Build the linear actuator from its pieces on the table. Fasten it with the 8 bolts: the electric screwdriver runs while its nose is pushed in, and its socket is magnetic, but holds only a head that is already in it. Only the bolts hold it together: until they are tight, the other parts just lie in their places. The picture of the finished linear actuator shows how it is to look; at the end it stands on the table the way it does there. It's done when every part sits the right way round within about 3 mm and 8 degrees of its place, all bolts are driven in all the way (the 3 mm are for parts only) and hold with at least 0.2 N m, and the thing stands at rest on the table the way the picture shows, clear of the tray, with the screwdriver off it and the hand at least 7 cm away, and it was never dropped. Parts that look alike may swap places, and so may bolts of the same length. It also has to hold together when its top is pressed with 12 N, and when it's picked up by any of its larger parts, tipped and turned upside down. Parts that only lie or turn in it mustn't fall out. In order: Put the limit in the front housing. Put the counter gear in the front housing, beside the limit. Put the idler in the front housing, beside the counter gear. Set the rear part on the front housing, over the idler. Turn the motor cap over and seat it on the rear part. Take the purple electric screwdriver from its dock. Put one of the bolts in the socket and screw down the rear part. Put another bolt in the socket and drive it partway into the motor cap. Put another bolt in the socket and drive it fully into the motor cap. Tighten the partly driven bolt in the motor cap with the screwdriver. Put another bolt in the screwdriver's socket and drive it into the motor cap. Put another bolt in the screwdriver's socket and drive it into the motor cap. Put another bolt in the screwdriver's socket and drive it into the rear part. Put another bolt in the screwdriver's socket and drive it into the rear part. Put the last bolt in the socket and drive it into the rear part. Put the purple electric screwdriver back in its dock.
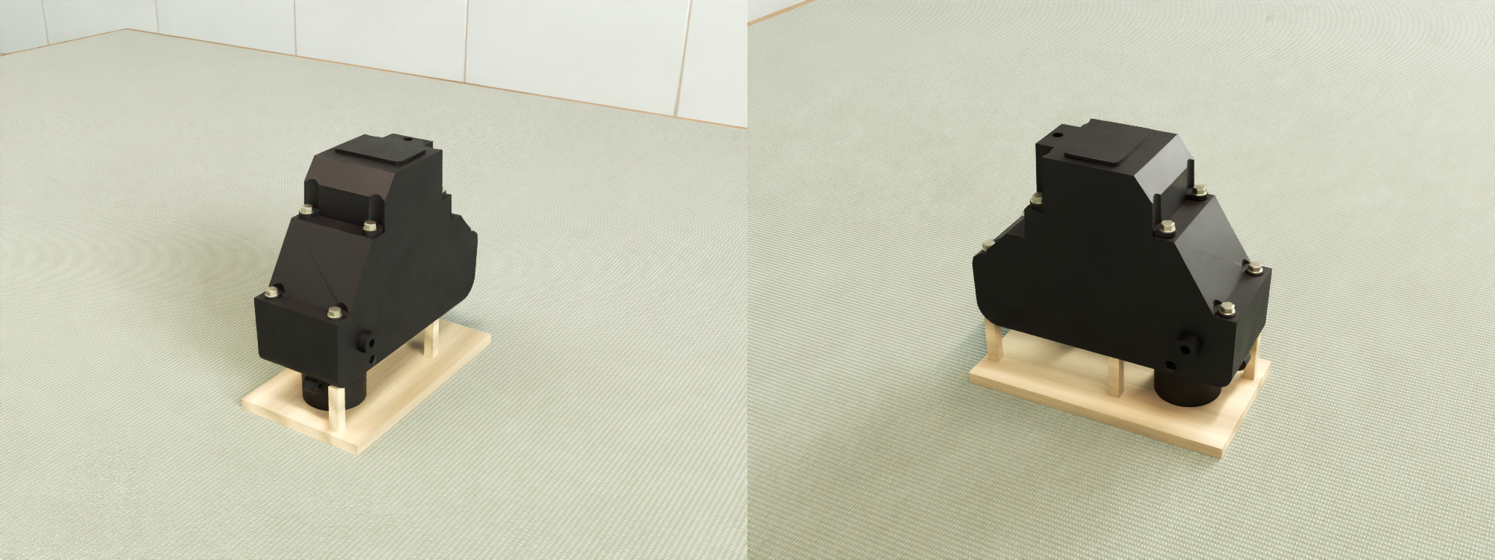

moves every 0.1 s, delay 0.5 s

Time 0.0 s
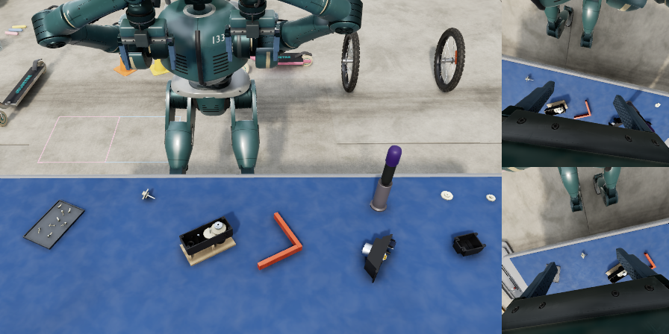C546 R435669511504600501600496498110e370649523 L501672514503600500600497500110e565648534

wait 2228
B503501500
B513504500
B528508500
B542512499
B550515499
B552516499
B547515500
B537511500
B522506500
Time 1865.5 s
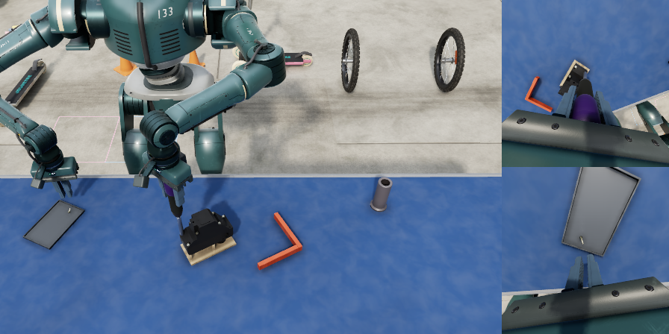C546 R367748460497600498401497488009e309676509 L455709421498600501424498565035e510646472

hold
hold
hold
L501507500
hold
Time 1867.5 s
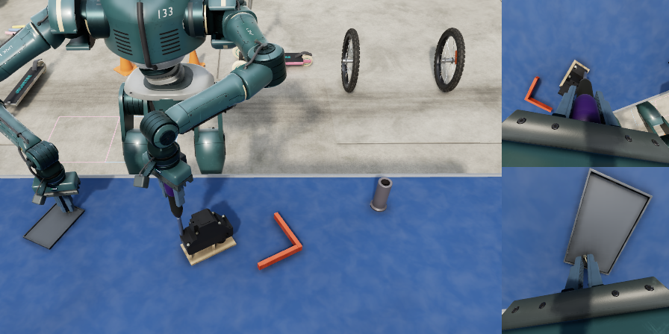C546 R368755452497600498401497489009e313680504 L455709421498600501424498565035e510646472

hold
R499502500500500500497
R499502499
R501500499
R501500500
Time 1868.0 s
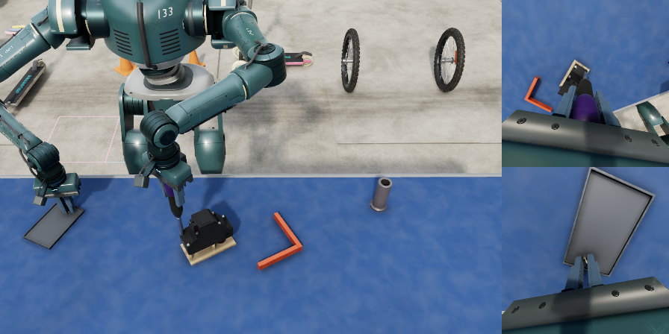C546 R368756452497600498401497489007e313680504 L455709421498600501424498565035e510646472

hold
hold
hold
hold
hold
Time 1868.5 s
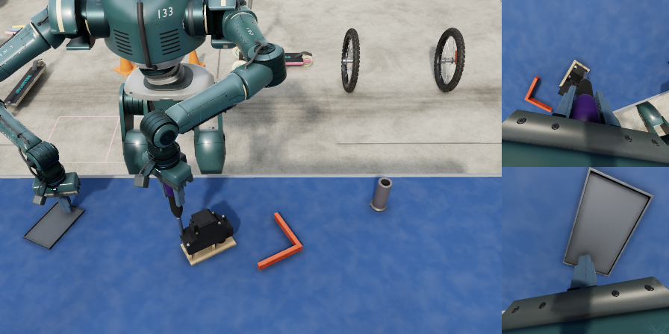C546 R368756452497600498401497489000e313680504 L455709421498600501424498565035e510646472

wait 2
R500501499500500500514
R500501500501500500510
R500501501
R499501501
R499502500500499500497
hold
R500502499500500500497
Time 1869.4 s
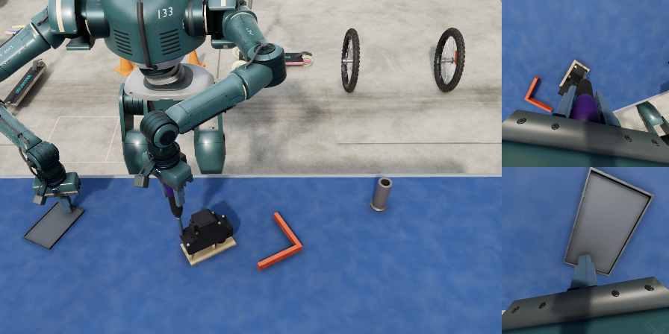C546 R368756452497600498401497489001e313680504 L455709421498600501424498565035e510646472

hold
R500503500 L500507499
hold
R500501499
hold
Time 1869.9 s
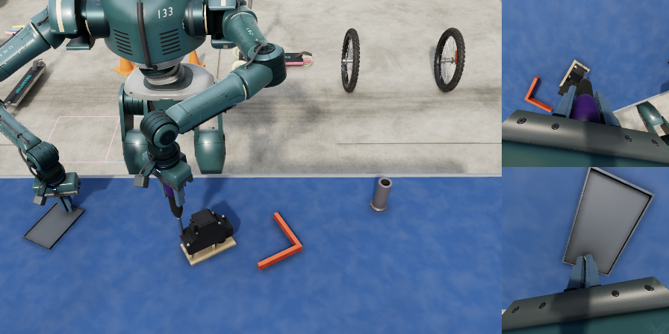C546 R368756453497600498401497488005e313680504 L455709421498600501424498565035e510646472

hold
hold
hold
hold
hold
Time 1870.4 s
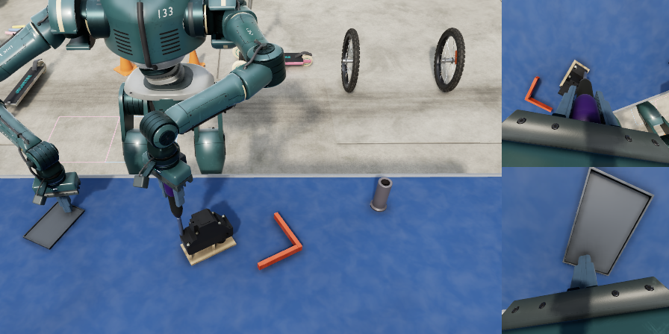C546 R368756452497600498401497488000e313680504 L455709421498600501424498565035e510646472

hold
hold
R500501500500500500510
R500501501
R500502501
R501503500
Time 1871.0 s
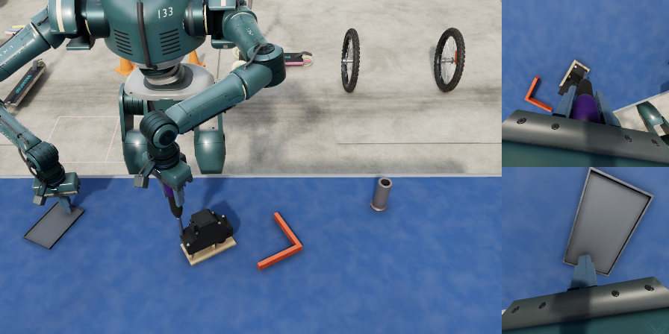C546 R368756452497600498401497488000e313680504 L455709421498600501424498565035e510646472

hold
R500504500501500500497
hold
hold
R499503500500500501497
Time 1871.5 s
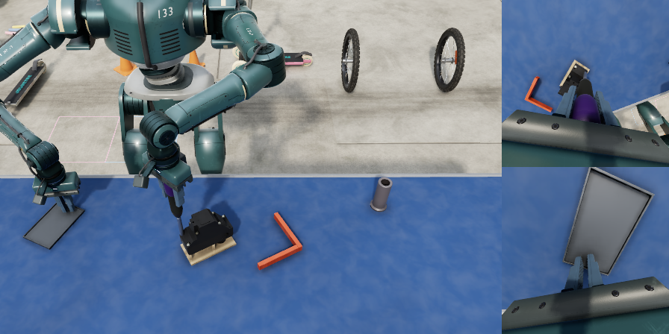C546 R368756453497600498401497488010e313680504 L455709421498600501424498565035e510646472

R499503499
R499504497
R500503496
R500503495
R500503496501500500514
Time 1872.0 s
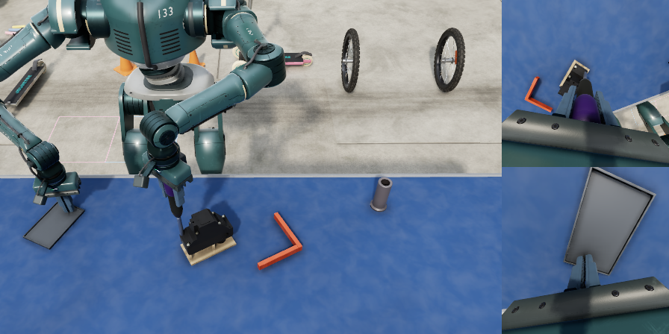C546 R368756453497600498401497488000e313680504 L455709421498600501424498565035e510646472

R499503498501500500511
R500503499500500500500
hold
R500500499
R499496499
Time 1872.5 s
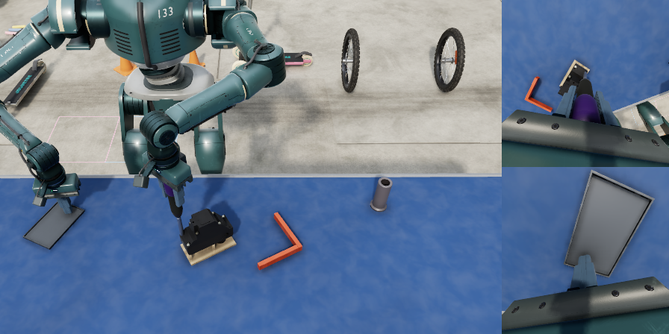C546 R368756451497600498401497488000e314680503 L455709421498600501424498565035e510646472

R499490503500500500497
R498486511
R498487516500500500503
R498490515
R499493510
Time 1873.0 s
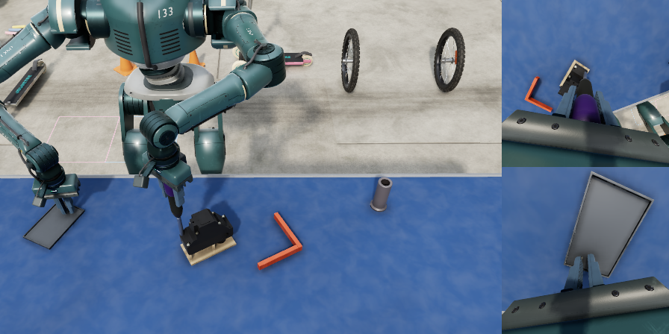C546 R368755451497600499401497488011e314680503 L455709421498600501424498565035e510646472

R499497504
R500500501
hold
hold
hold
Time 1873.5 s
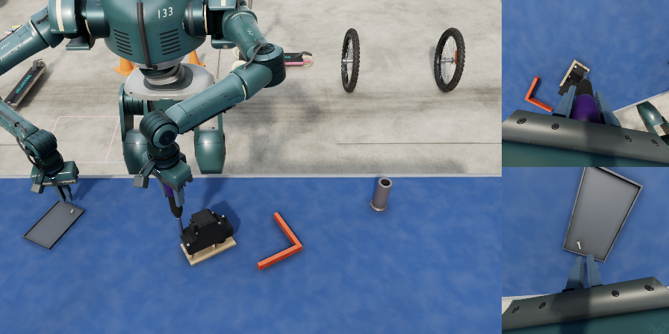C546 R367749457497600498401496488008e310677507 L455709421498600501424498565035e510646472

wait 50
R500501499500500500505
R501502498
R502504496500501500500
R504507491500502500500
R505510487500503500500
R505511487500503500500
R505511489500502500500
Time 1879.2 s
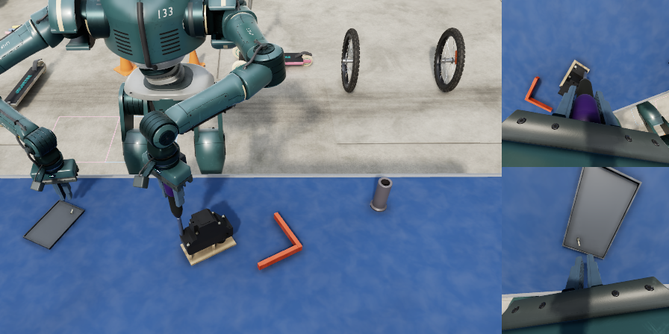C546 R367749458497600498401497488008e309676508 L455709421498600501424498565035e510646472

R503510493500501500503
R501508497
R500506499
R500504500
R500502500500500500503
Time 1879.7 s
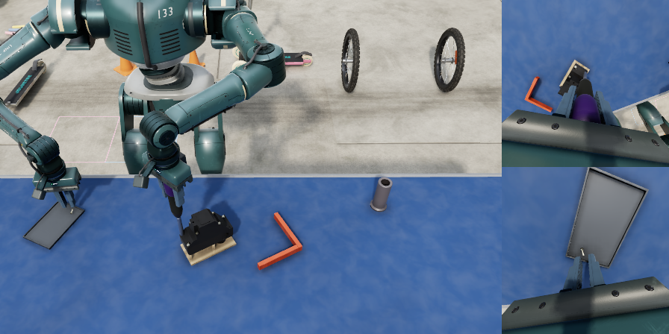C546 R369753453497600498400497492013e313679504 L455709421498600501424498565035e510646472

R500501499500501500497
hold
R500500499500500500497
hold
R500500500501500500497
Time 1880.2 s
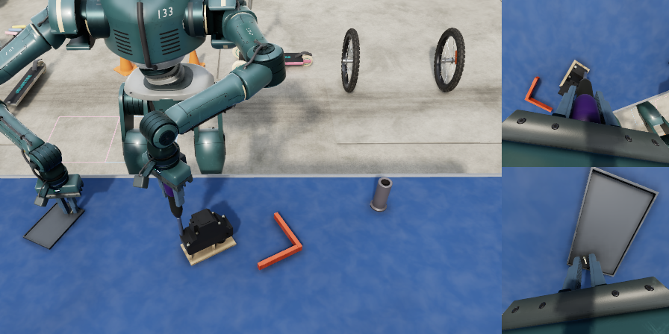C546 R369756452497600498400497493016e315681503 L455709421498600501424498565035e510646472

hold
R500501499500500500500
hold
R500501497
R501501495
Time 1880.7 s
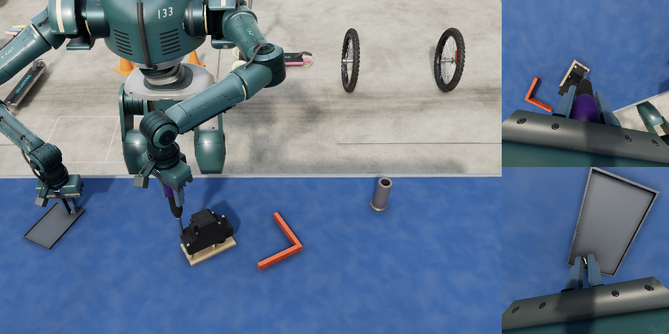C546 R369757452497600498400497493010e315681503 L455709421498600501424498565035e510646472

R501500494
R500500495500500500505
hold
hold
hold
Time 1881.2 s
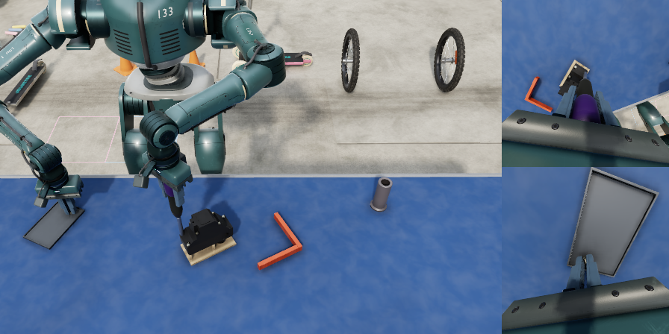C546 R369757451497600499400497494006e315681503 L455709421498600501424498565035e510646472

R500499500
R500495500
R499490503500500500497
R499487510
R499487516
R499489517
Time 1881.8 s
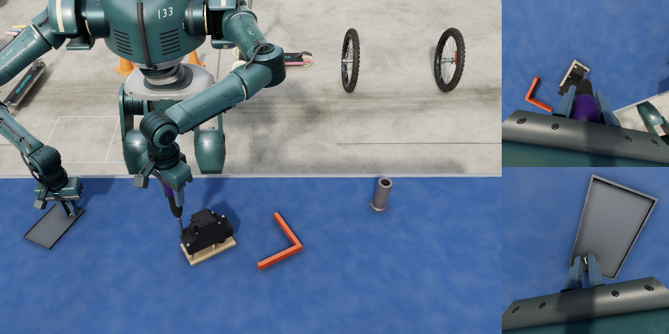C546 R369756450497600499400497494011e316681502 L455709421498600501424498565035e510646472

R499493514
R499497507
R500500502
hold
hold
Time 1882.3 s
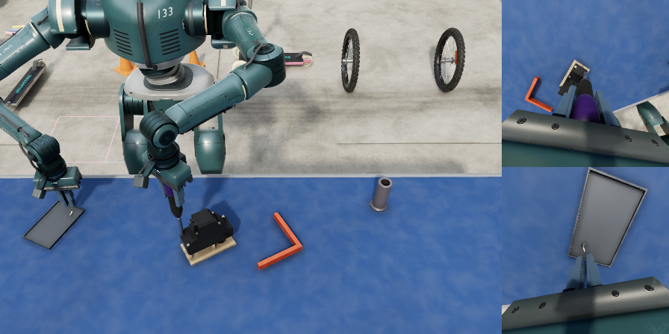C546 R369750455497600498400497493007e313679504 L455709421498600501424498565035e510646472

hold
hold
R500500499
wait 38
R500501499500500500503
R501503496
R502507493
R502511489
R501513487
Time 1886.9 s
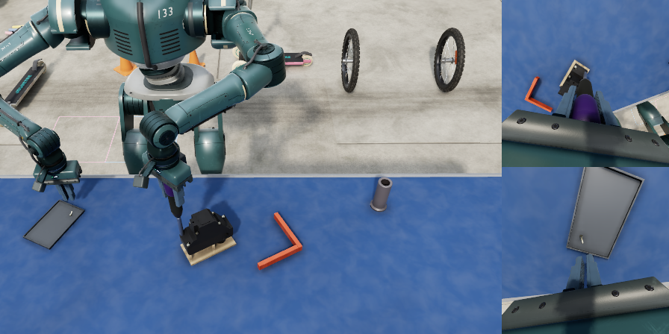C546 R369749458497600499400497493007e311678506 L455709421498600501424498565035e510646472

R501513489500501500500
R501511493
R500509497
R500507499
R499505499
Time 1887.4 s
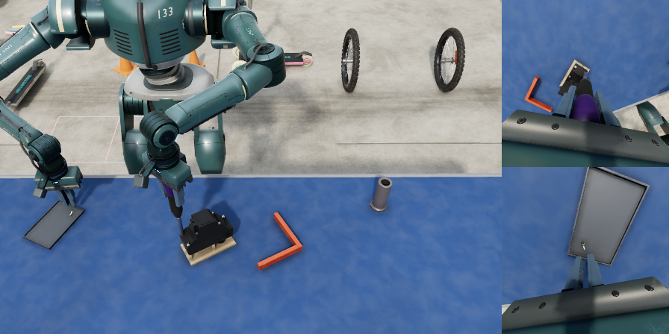C546 R369752454497600499400497494010e313679505 L455709421498600501424498565035e510646472

R499503499
hold
R500501499500500500496
hold
hold
